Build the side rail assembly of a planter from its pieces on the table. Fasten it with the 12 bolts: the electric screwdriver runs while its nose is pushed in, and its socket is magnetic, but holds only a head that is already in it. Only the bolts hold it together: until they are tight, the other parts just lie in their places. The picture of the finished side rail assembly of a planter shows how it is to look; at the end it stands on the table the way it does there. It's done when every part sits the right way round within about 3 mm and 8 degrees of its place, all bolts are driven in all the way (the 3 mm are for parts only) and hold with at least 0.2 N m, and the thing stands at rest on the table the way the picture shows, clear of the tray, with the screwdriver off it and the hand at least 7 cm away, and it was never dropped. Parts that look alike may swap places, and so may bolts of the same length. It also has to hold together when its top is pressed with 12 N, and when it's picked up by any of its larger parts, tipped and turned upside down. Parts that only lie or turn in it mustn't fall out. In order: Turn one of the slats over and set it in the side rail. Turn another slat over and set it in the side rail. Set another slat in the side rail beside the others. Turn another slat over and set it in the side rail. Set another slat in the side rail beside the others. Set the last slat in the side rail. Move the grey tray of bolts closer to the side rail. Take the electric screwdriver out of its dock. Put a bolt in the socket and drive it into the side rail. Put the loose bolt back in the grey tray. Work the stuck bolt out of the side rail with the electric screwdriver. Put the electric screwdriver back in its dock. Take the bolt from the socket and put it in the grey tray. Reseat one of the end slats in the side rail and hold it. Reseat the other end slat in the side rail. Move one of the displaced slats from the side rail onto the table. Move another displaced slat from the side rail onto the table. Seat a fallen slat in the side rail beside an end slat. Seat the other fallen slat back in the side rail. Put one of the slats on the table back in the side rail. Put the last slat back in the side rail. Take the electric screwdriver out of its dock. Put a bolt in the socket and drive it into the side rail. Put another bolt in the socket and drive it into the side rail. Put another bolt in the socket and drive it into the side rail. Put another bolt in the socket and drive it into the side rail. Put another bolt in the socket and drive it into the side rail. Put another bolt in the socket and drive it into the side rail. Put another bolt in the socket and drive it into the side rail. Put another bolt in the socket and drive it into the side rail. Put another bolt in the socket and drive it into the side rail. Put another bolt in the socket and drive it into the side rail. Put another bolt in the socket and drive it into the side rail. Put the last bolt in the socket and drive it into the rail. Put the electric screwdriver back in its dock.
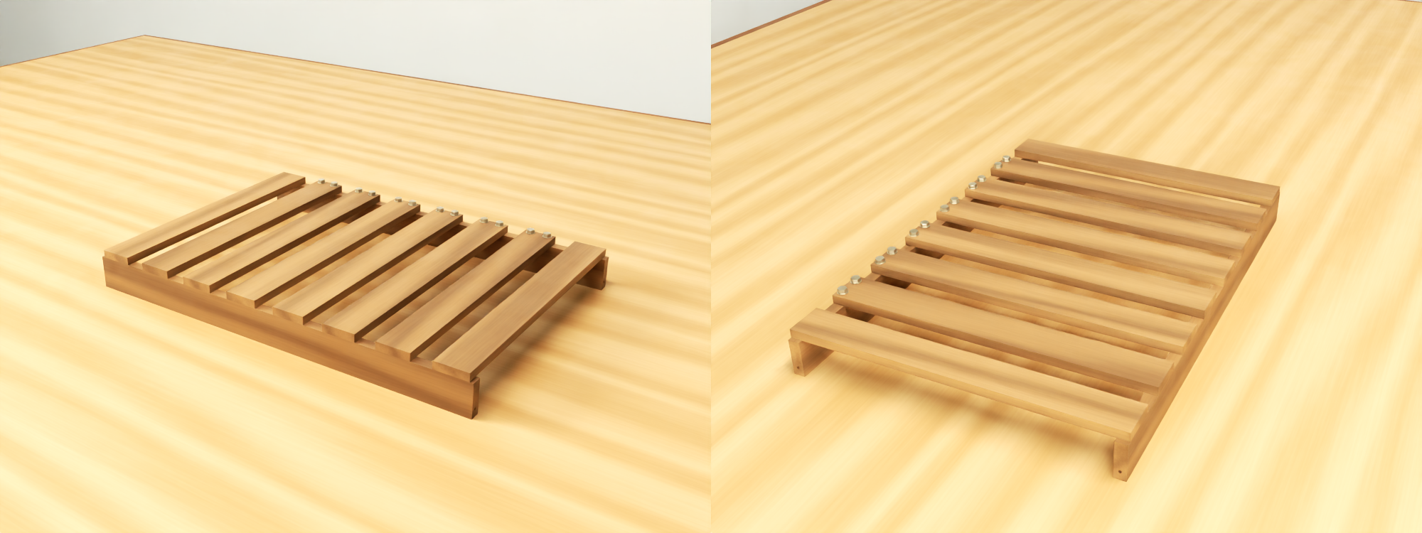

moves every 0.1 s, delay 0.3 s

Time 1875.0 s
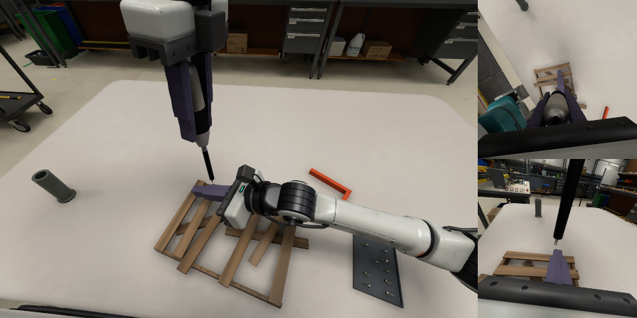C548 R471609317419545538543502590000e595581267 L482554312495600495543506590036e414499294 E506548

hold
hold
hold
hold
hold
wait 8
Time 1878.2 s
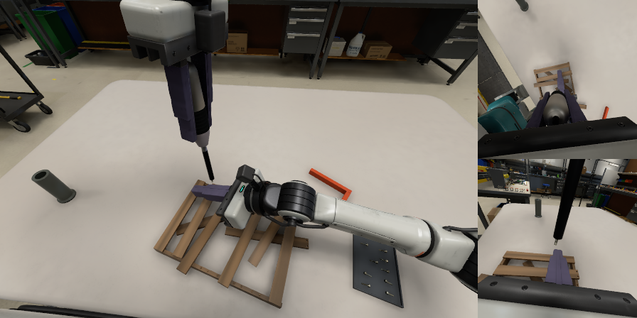C548 R471609317419545538543502590000e595581267 L482554312495600495543506590036e414499294 E506548

hold
hold
hold
hold
hold
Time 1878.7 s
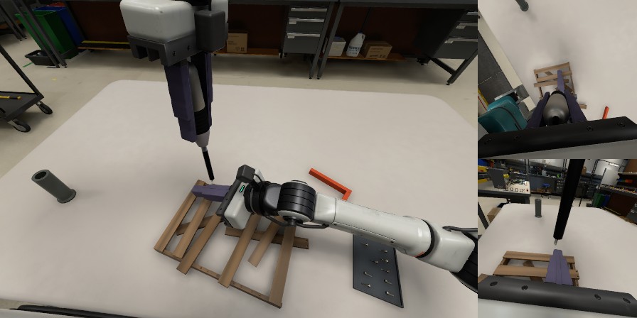C548 R471609317419545538543502590000e595581267 L482554312495600495543506590036e414499294 E506548

hold
hold
hold
hold
hold
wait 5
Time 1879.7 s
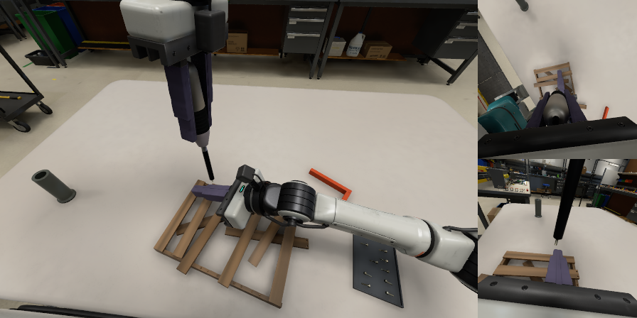C548 R471609317419545538543502590000e595581267 L482554312495600495543506590036e414499294 E506548

hold
hold
hold
hold
hold
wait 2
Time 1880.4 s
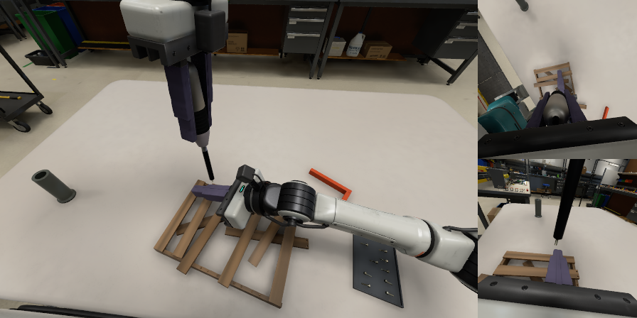C548 R471609317419545538543502590000e595581267 L482554312495600495543506590036e414499294 E506548

hold
hold
hold
hold
hold
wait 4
